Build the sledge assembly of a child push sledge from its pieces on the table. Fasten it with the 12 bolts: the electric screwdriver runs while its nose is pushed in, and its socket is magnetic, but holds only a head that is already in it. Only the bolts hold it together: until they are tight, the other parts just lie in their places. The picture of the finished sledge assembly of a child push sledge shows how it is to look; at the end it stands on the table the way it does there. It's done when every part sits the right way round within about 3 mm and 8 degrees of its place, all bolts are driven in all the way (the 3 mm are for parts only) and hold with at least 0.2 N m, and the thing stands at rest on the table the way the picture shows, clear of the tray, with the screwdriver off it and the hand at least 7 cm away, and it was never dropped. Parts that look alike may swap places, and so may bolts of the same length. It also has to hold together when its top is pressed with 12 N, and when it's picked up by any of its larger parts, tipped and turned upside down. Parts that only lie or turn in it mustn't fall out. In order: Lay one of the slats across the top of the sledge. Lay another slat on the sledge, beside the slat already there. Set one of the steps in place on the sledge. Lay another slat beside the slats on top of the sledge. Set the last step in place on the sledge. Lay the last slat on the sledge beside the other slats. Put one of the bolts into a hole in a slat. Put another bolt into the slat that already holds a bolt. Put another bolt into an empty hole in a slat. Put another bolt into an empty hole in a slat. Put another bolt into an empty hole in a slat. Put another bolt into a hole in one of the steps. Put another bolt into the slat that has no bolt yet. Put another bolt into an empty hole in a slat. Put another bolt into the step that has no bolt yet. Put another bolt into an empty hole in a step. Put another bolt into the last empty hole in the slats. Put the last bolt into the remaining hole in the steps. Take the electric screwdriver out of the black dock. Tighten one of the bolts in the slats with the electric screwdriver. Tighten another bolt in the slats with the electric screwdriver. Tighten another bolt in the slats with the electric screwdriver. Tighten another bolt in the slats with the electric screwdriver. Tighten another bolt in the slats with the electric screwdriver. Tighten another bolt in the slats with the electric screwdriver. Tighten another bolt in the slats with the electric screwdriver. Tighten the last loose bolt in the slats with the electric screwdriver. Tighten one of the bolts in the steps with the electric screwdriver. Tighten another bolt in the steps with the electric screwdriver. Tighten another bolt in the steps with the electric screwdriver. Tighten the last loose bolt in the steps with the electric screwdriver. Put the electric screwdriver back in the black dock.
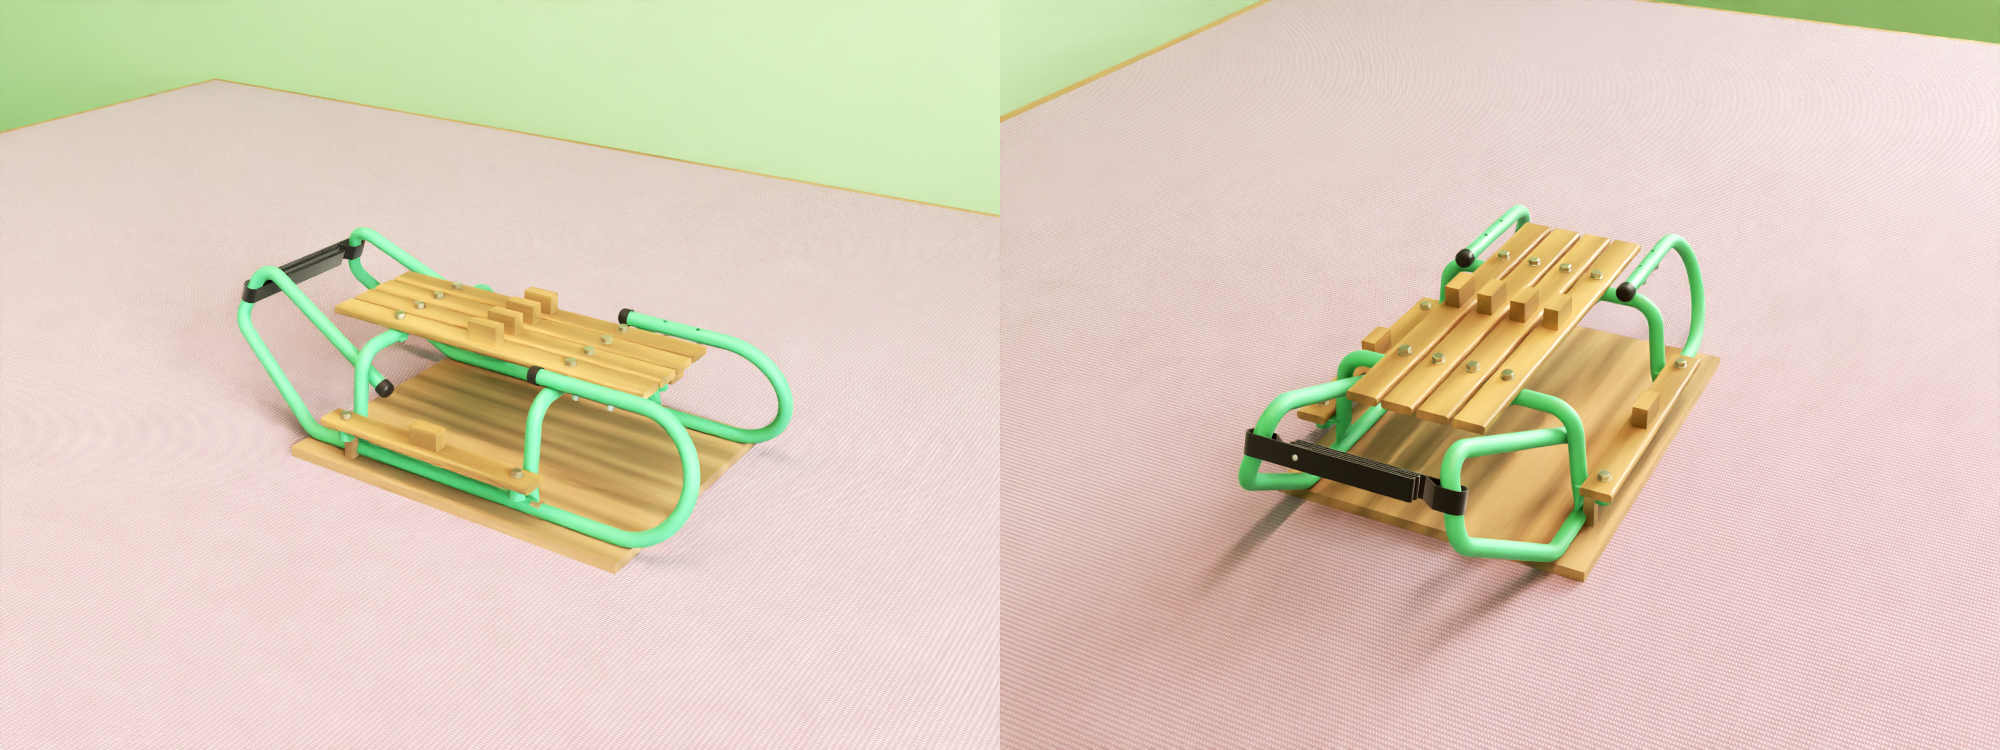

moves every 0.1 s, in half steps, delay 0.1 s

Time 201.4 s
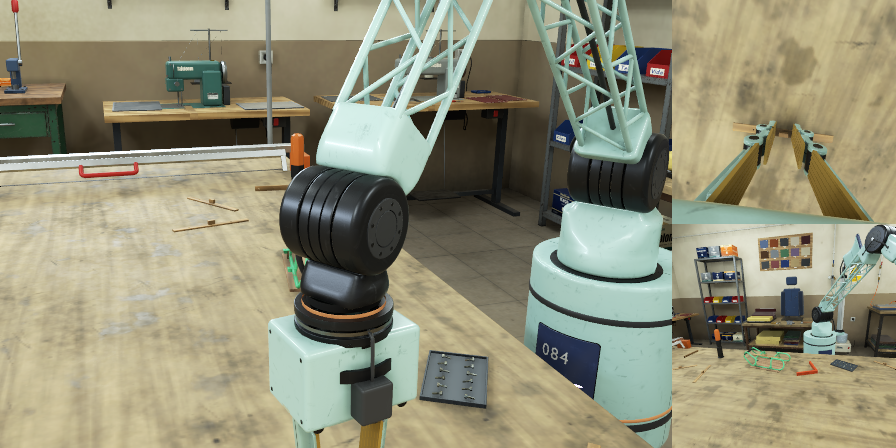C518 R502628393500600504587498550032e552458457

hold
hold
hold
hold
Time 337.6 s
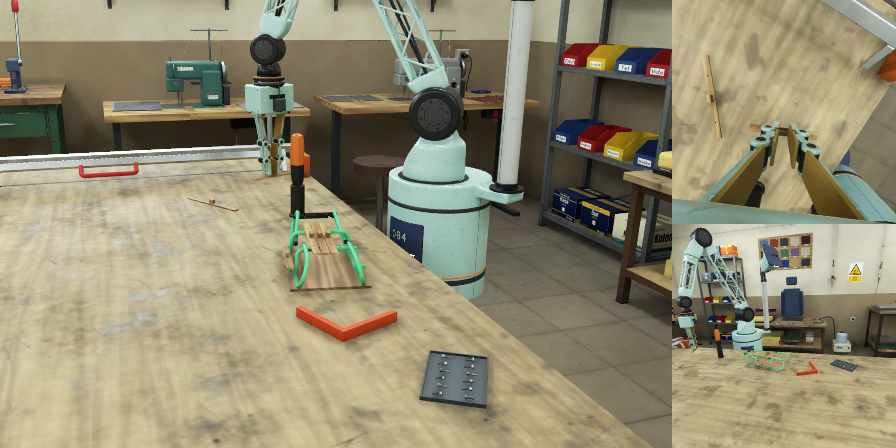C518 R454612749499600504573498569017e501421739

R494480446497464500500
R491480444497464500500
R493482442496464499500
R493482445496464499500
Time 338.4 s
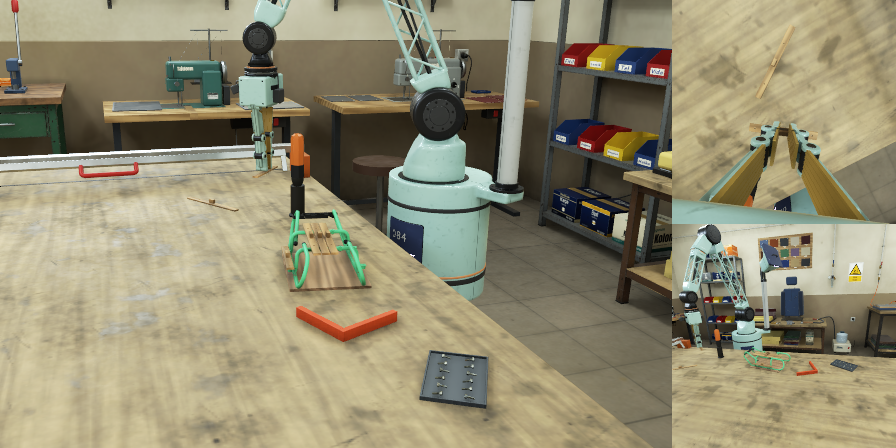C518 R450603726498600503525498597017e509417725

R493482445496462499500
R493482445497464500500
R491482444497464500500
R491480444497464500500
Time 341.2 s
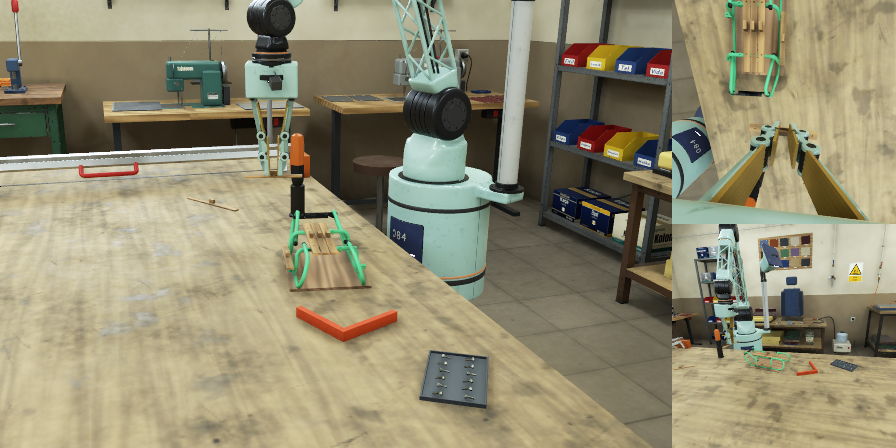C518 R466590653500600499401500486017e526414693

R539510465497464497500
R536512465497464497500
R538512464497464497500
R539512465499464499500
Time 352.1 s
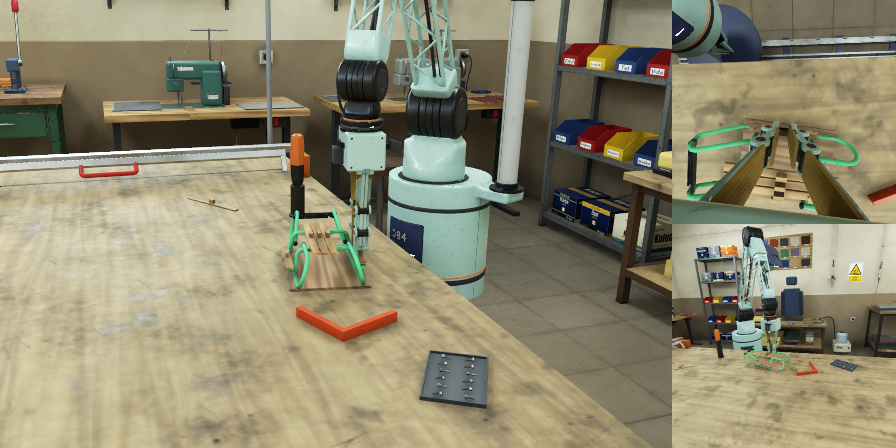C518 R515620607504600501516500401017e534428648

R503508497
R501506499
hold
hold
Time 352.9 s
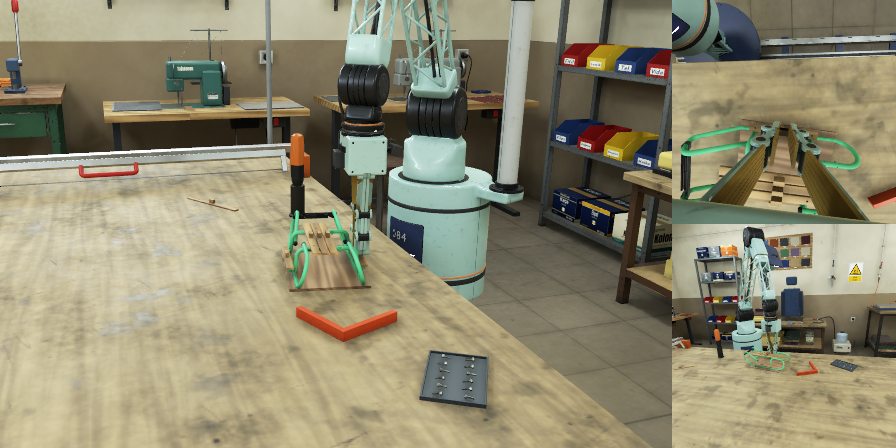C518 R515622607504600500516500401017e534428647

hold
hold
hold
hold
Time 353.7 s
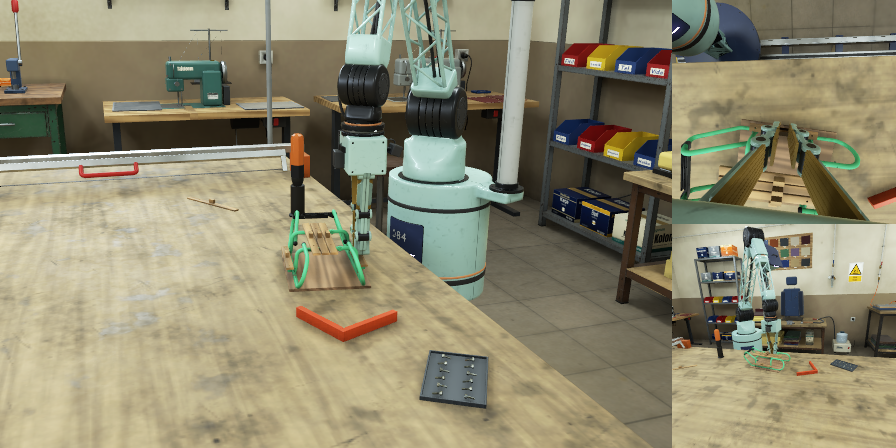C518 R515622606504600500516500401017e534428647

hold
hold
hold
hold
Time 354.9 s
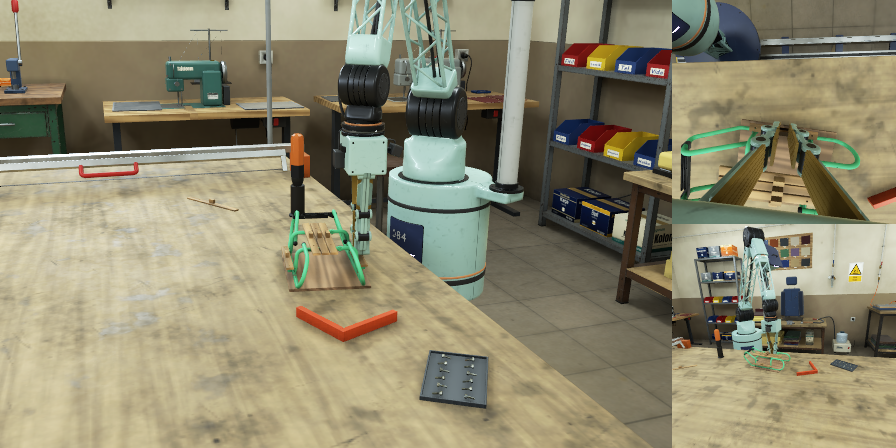C518 R515622606504600500516500401017e534428647

hold
hold
hold
hold
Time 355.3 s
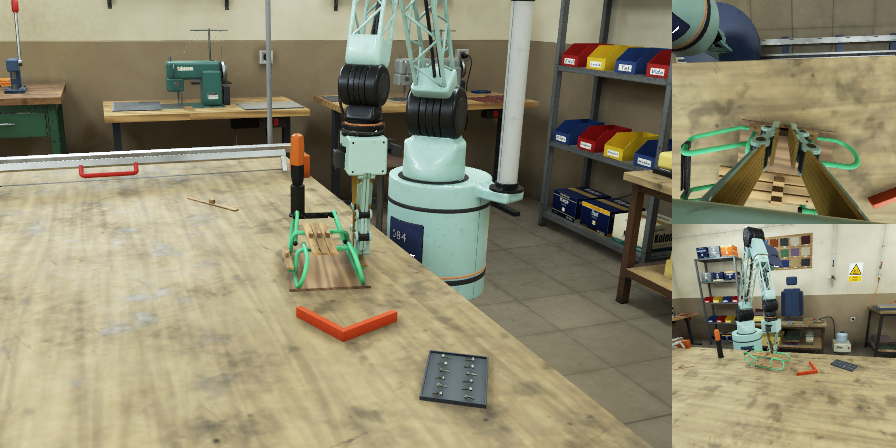C518 R515622606504600500516500401017e534428647

hold
hold
hold
hold
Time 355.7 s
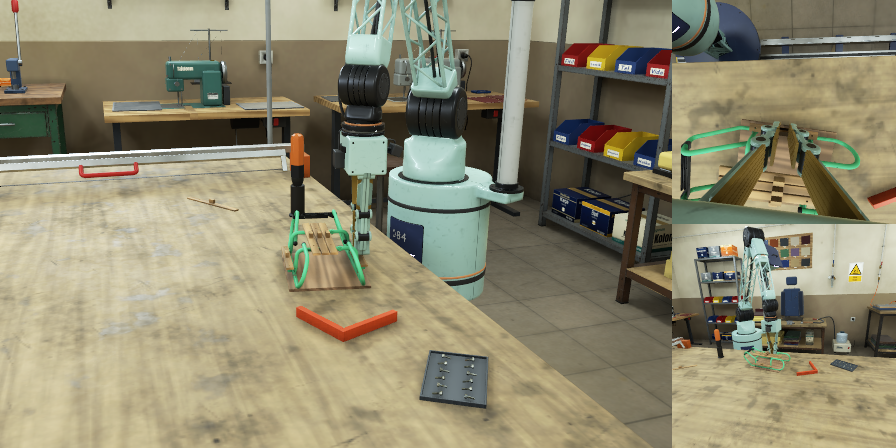C518 R515622606504600500516500401017e534428647

hold
hold
hold
hold
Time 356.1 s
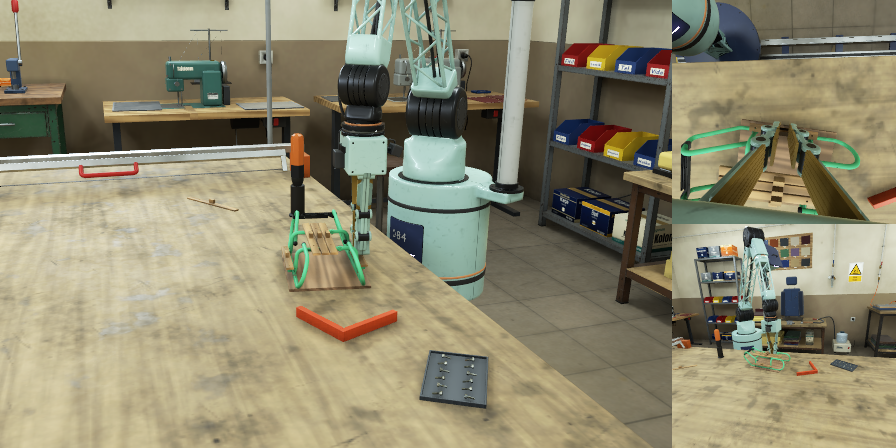C518 R515622606504600500516500401017e534428647

hold
hold
hold
hold
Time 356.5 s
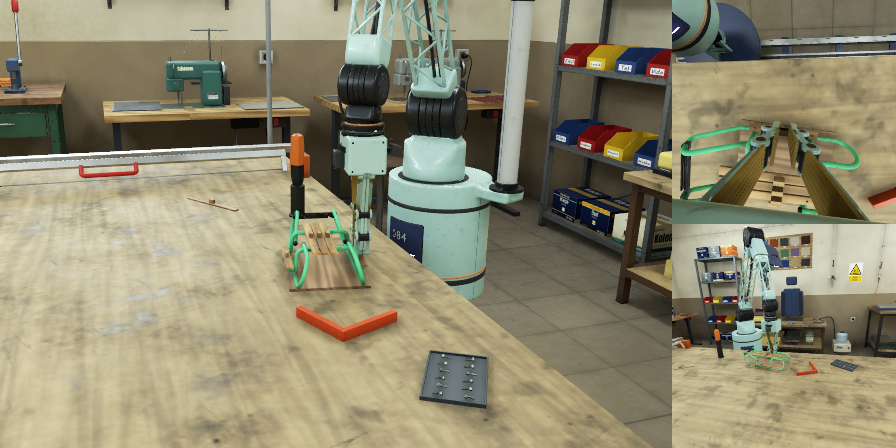C518 R515622606504600500516500401017e534428647

hold
hold
hold
hold
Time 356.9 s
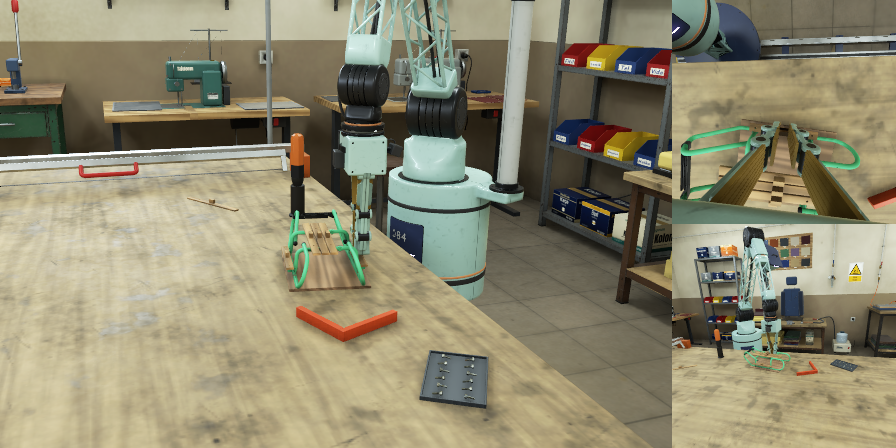C518 R515622606504600500516500401017e534428647

hold
hold
hold
hold
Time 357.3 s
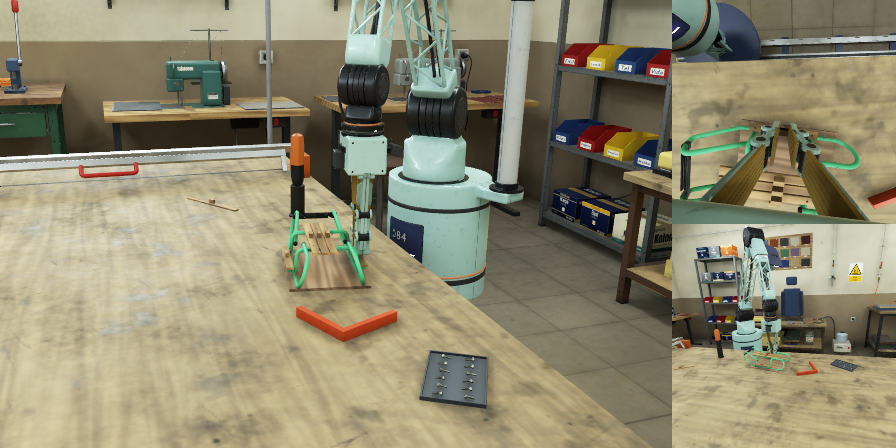C518 R515622606504600500516500401017e534428647

hold
hold
hold
hold
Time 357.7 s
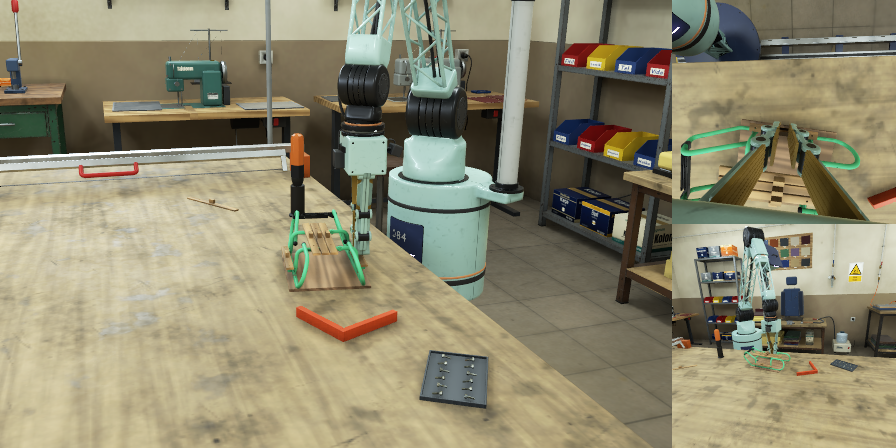C518 R515622606504600500516500401017e534428647

hold
hold
hold
hold
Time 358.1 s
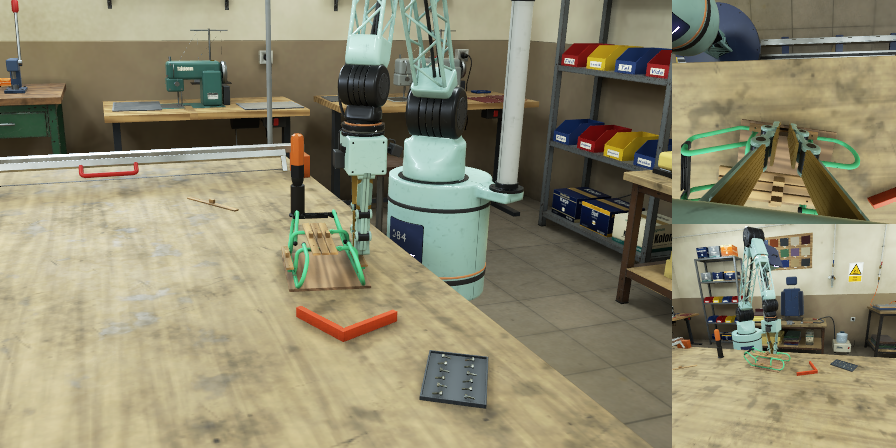C518 R515622606504600500516500401017e534428647

hold
hold
hold
hold
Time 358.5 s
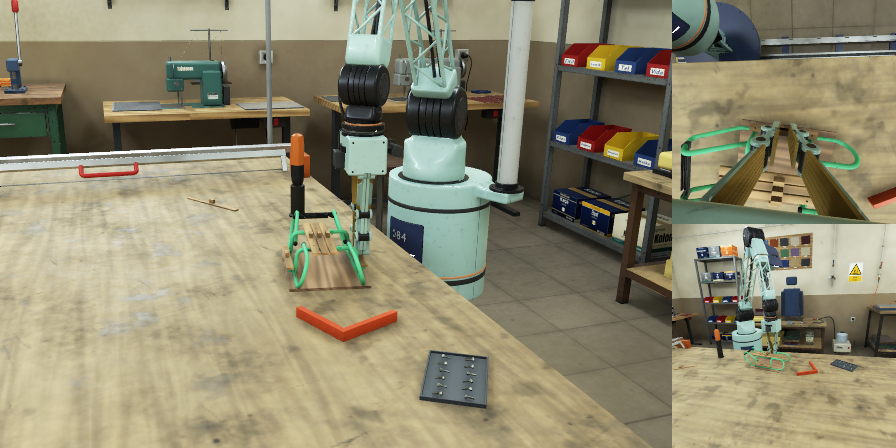C518 R515622606504600500516500401017e534428647

hold
hold
hold
R500502500501500501515
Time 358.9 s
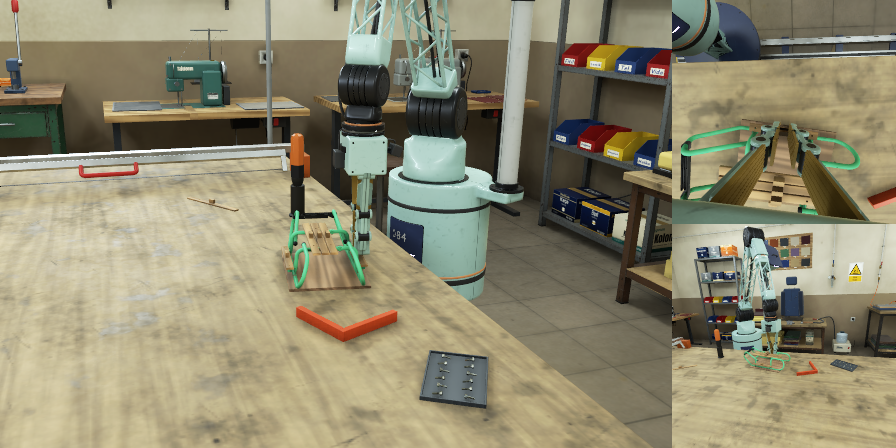C518 R515622606504600500516500401017e534428647

R500502500501500501510
hold
hold
R500500500
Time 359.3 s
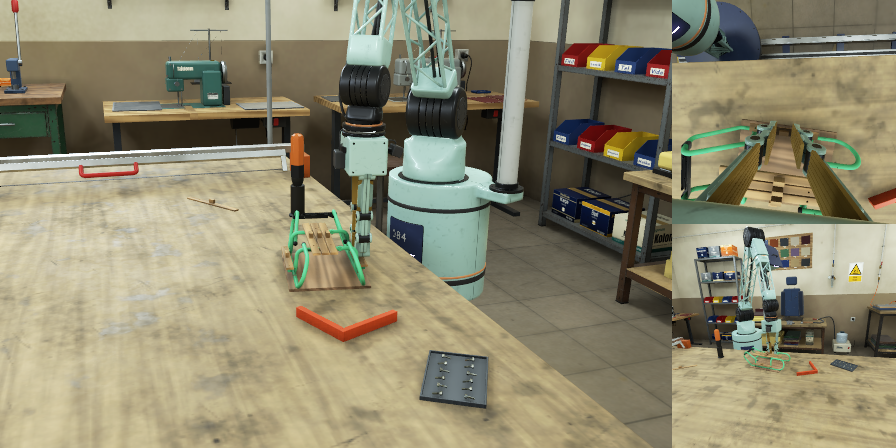C518 R515622606503600501516501401026e534429647

hold
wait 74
R499492501
R497478503500502500500
R492458509499506499500
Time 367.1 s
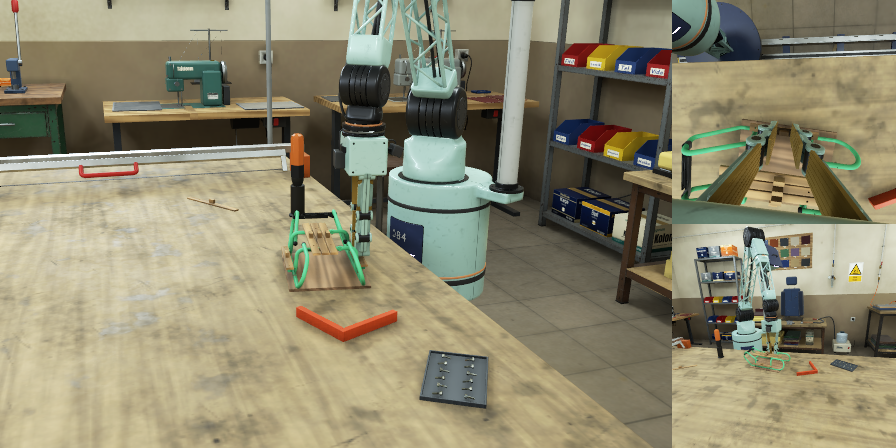C518 R515621607503600501516501401027e534428647

R481442524500514500500
R468434541500522500500
R455434556501530499500
R444438565501534499500
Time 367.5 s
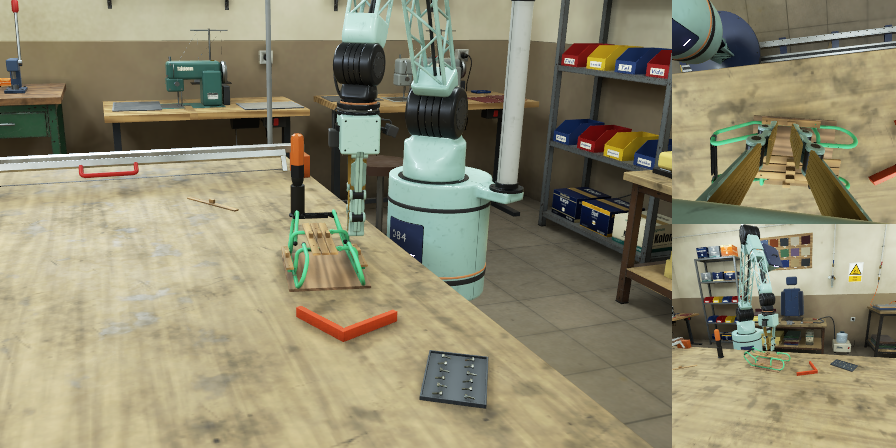C518 R510608613503600499503499400027e537419666

R443440567503538500500
R444442568504538501500
R447440568504538501500
R447440568504538501500
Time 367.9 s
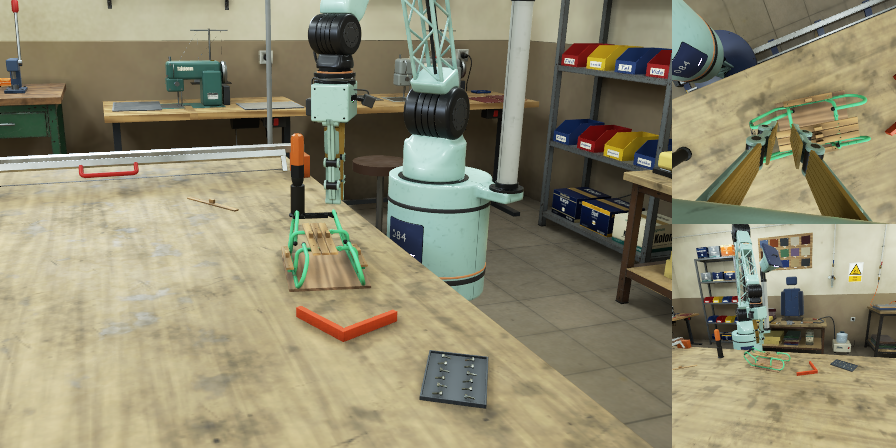C518 R498594627505600497476499403027e539413685

R446444570506538503500
R444450568506536503500
R444452568506536503500
R443458570506538503500
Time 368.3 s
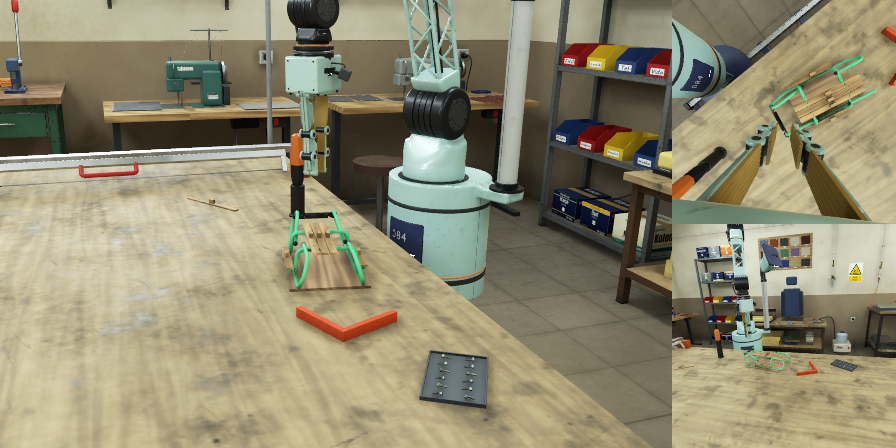C518 R486582642504600496450499414027e543409699

R441464568506538503500
R441470568507538501500
R444478568507538501500
R443488567506536503500
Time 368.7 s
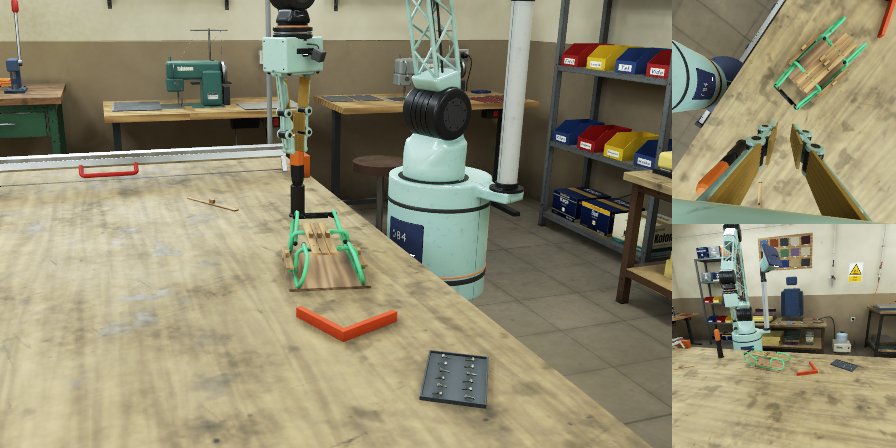C518 R476575655504600496430499429027e543408705

R444496568506536503500
R444502568506538503504
R444506565506538503500
R443512567506538503500
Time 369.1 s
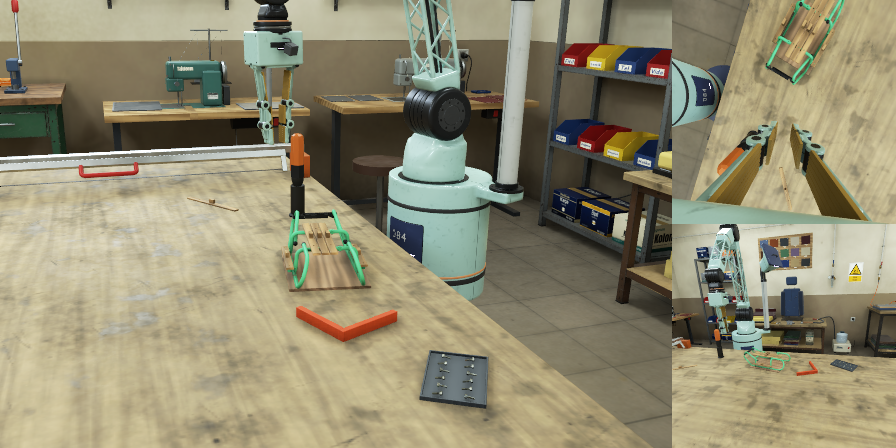C518 R462573671503600495411500454027e538409709

R440520567506538503500
R440526567506538503500
R441534568506536503500
R443542570506536503500
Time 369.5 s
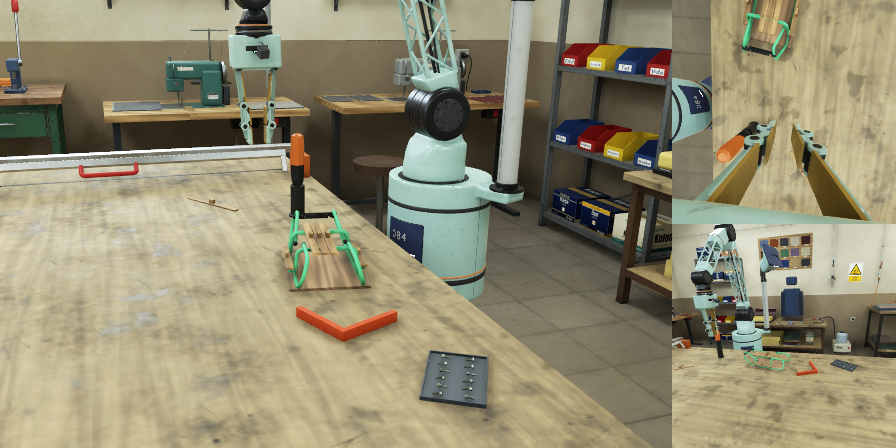C518 R449577685502600495402502481031e526411711

R443550570504538504500
R443554567504538504500
R443556567504538504500
R443560567504536504500
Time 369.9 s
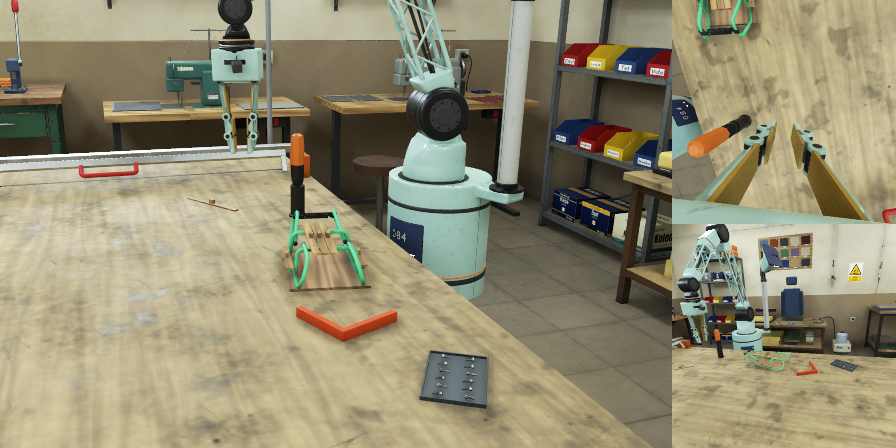C518 R437588700502600495400502509031e510417715

R441562568504536504500
R441562568506538503500
R441562568504538504500
R444562568503536503500
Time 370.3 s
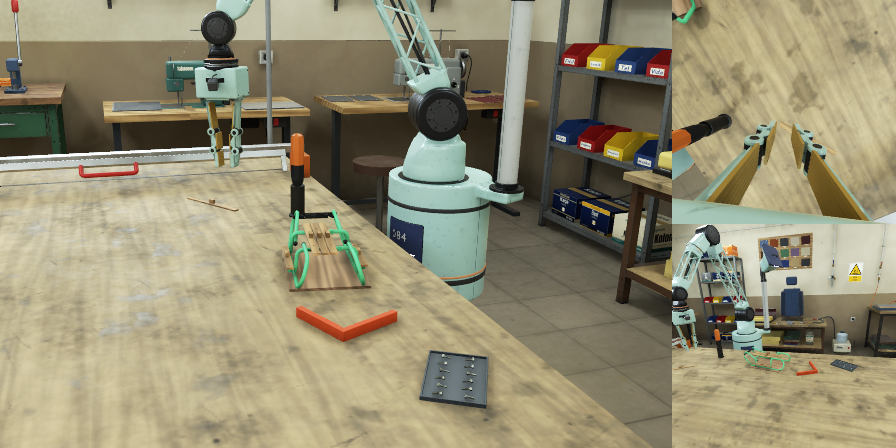C518 R424601714501600496407502537031e492425721

R447558565503534503500
R456556555504530504504
R467548543504522504500
R478538531504516504500
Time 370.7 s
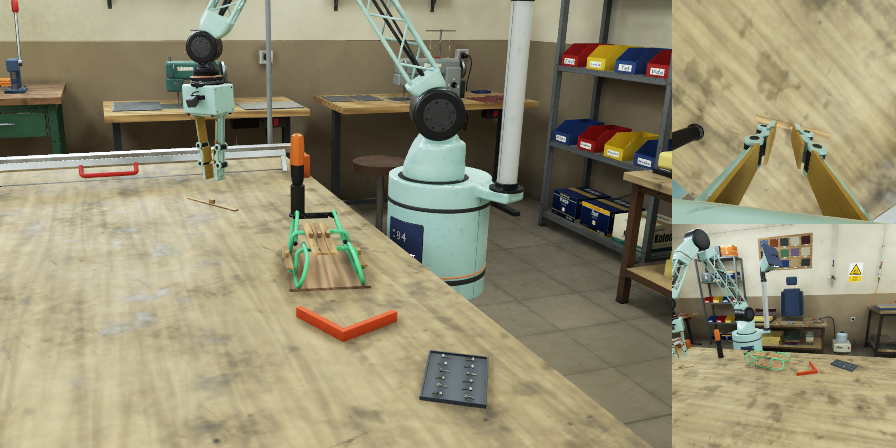C518 R415612726501600496417503556031e481432726

R490526518503508503497
R496514507
R499508501503500503500
hold
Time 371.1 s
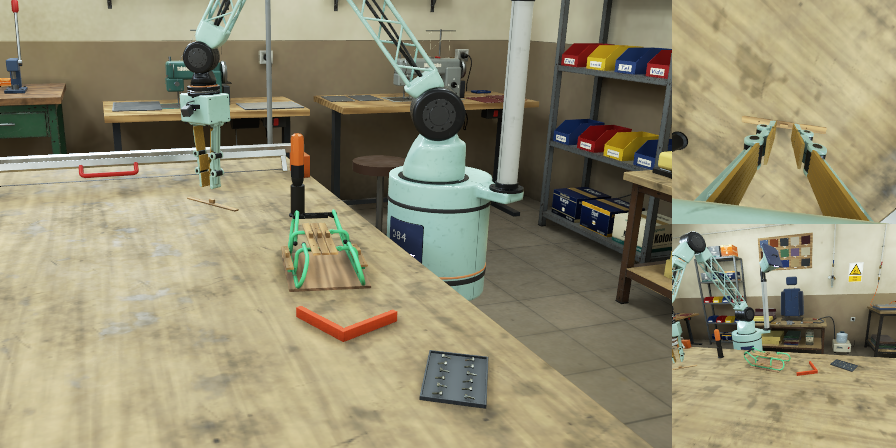C518 R412618730500600497421501562032e475435728

hold
hold
hold
hold
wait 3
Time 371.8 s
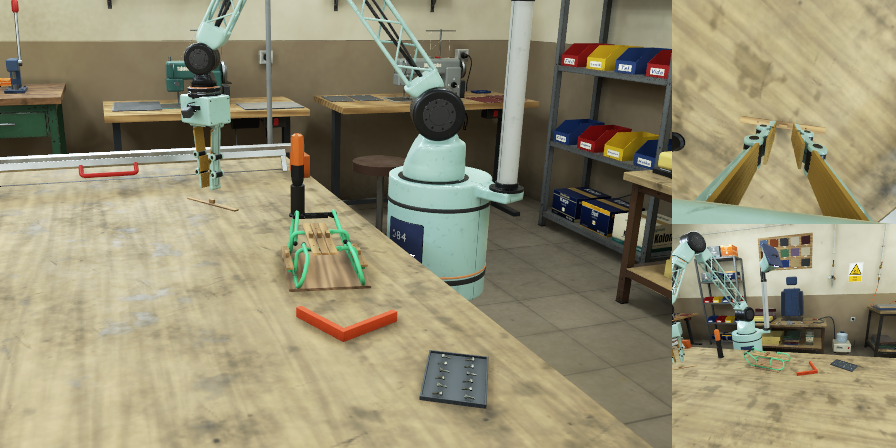C518 R412618730499600498421500562032e475435728

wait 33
R500502500
R499514499
R498528496499500501500
R497540495
R497542495
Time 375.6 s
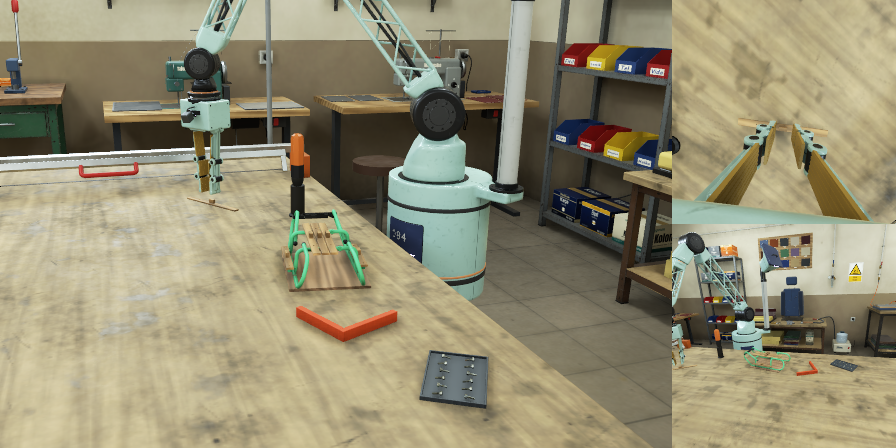C518 R412623729499600498421500562032e471438728

R498536496
R501522499499500501478
hold
hold
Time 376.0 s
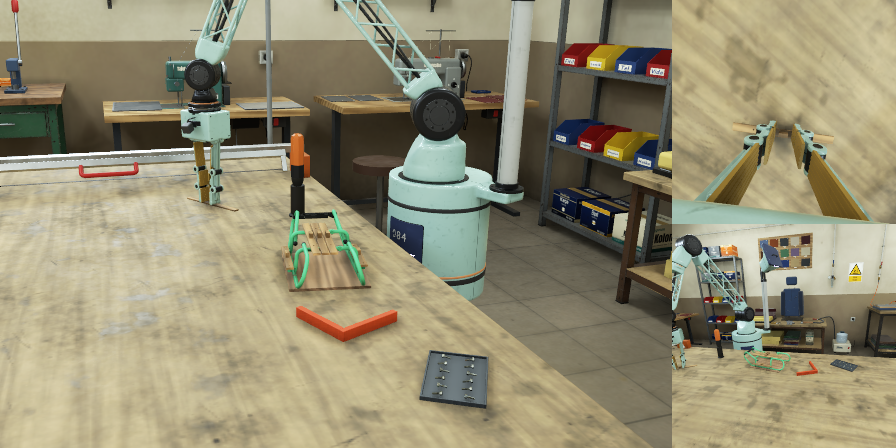C518 R411629729498600497421500562030e468441728

R500500500
hold
hold
R500500500500500500492
hold
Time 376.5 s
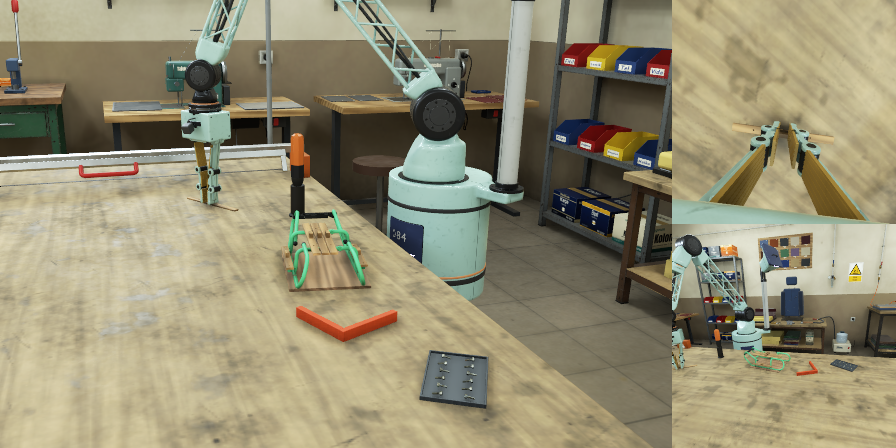C518 R411629729498600497421500562016e468441728

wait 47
R500494500
R501480499
R507462490500494500500
R517444472500486500500
R529438456501478499500
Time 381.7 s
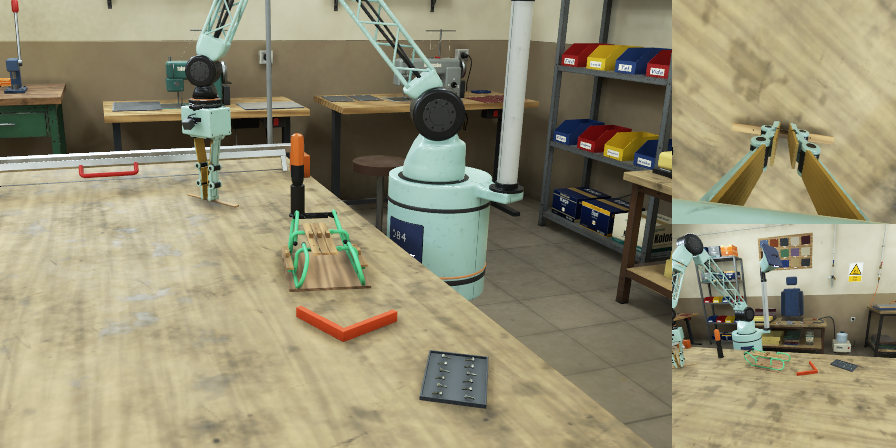C518 R412623727498600497419500559016e474436726

R541446443501470499500
R546456437500466497500
R549458436497464497500
R550458435497464497500
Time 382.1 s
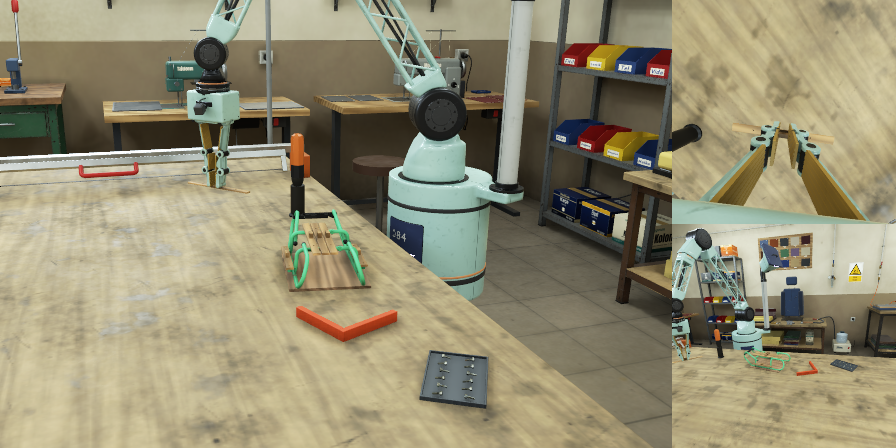C518 R421611715497600498408498539016e488427718

R550462432497464497500
R550462432498464496500
R549462434498464496500
R550462435497464495500
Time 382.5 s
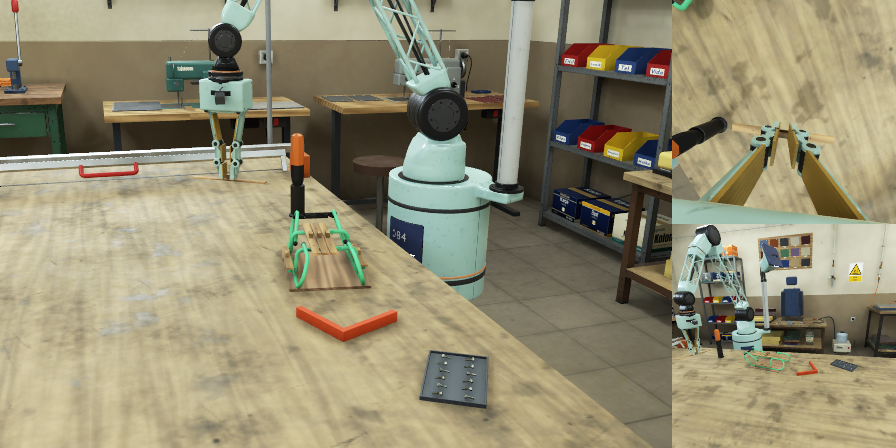C518 R431603702498600498401498516016e498422712

R553464435496464496500
R552464433496464496500
R549468434497464497500
R549474434498464496500
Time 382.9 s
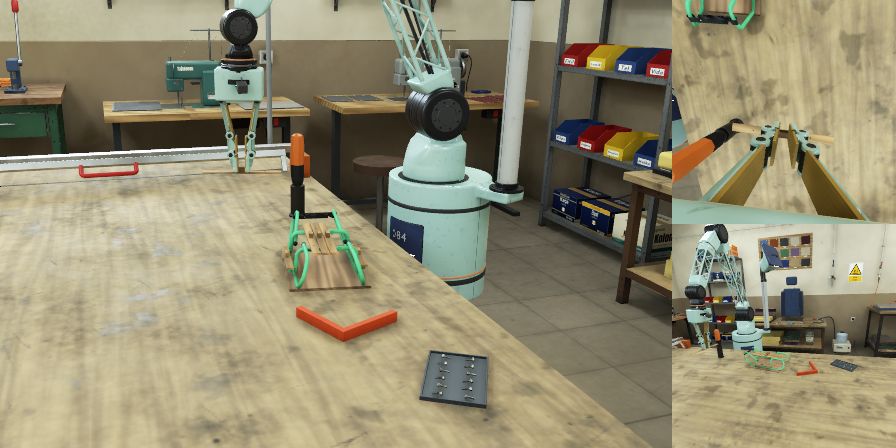C518 R443594686499600498401499485016e514416706

R550476432497464495500
R550478432496464496500
R549482434496464496500
R549488434496464496500
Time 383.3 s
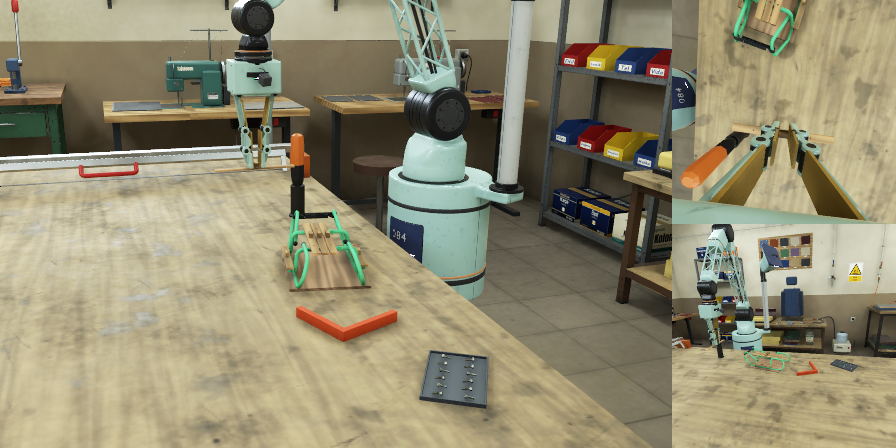C518 R454589672500600498409500459016e523413702

R549494434496464496500
R552496433497464497500
R549498434497464497500
R549500434496464496500
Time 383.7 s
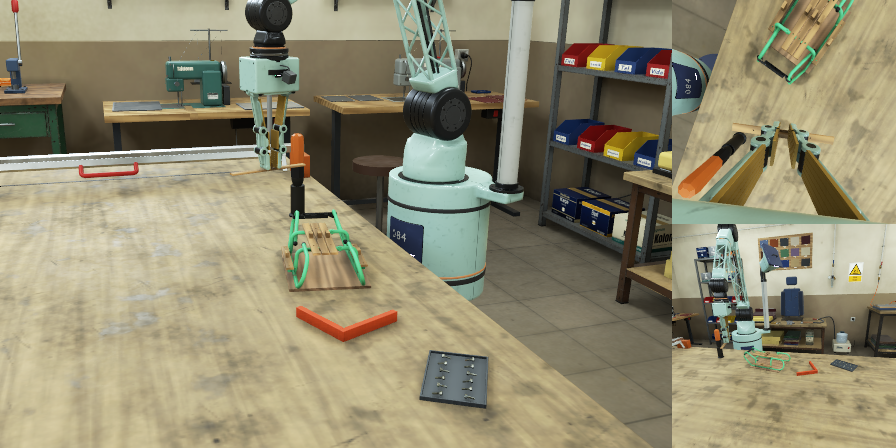C518 R465587658501600499424500436016e529412697

R549504434497464495500
R549506434496464496500
R547510432496464496500
R550512432496464496500
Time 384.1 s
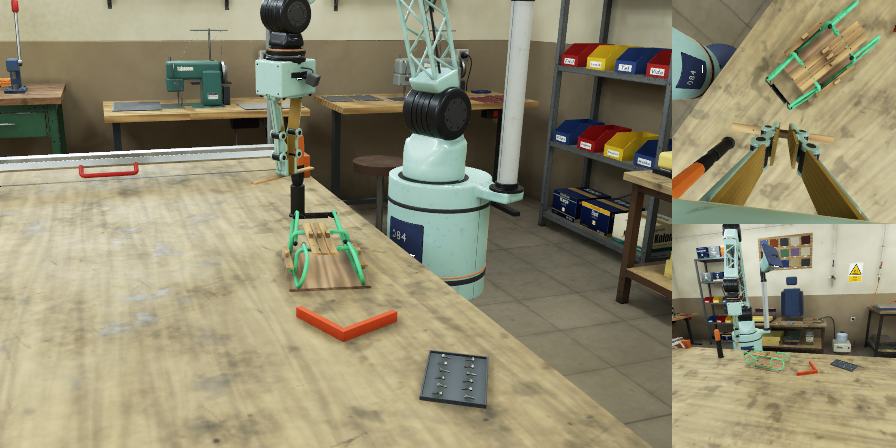C518 R475588644502600500444501417016e533413690

R549518431496464496500
R550518432496464496500
R547518432496464496500
R547518432497464497500
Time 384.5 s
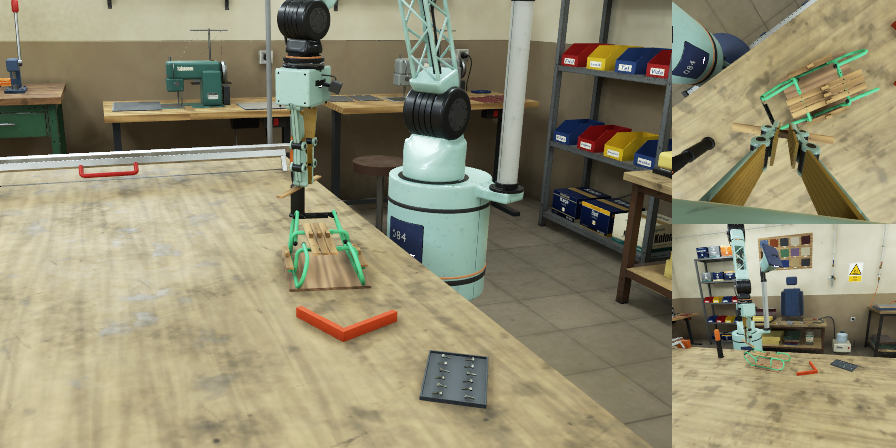C518 R486591629503600500469501405016e534414682

R550520432497466497500
R552518433496466496500
R549518434496464496500
R545520435497466495500
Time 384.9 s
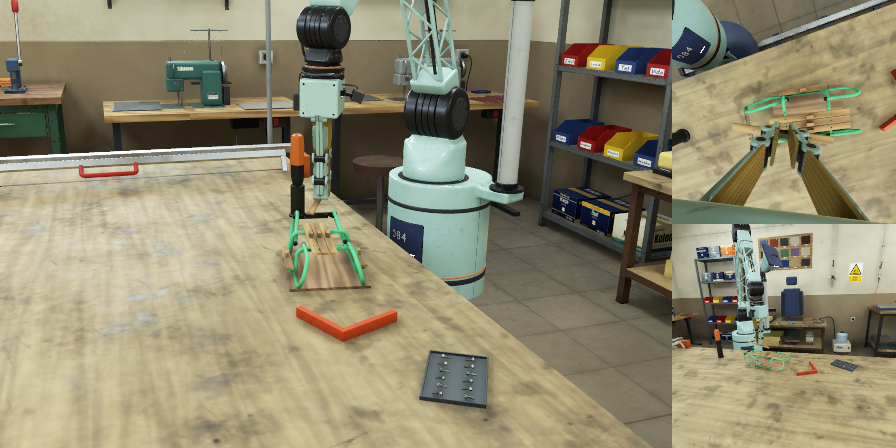C518 R496595615503600501495501400016e536417672

R542528441498470496500
R532538459497478497500
R514546478496488499500
R503542494
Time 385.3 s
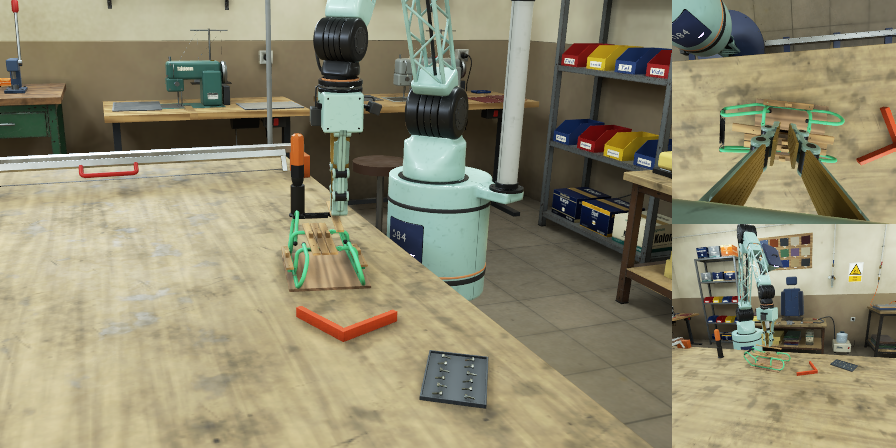C518 R504600605503600503514502401016e537420663

R499532499
R499518501
hold
hold
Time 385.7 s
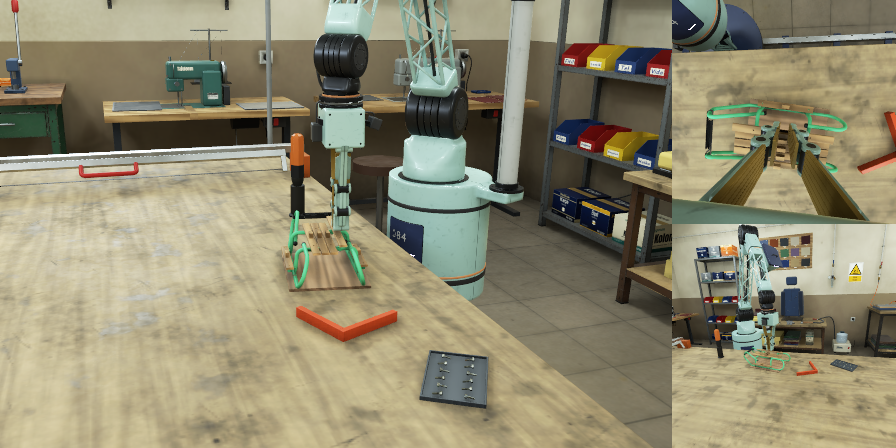C518 R504608604504600501516500401016e533423658

hold
hold
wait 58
R500508500
R500516500
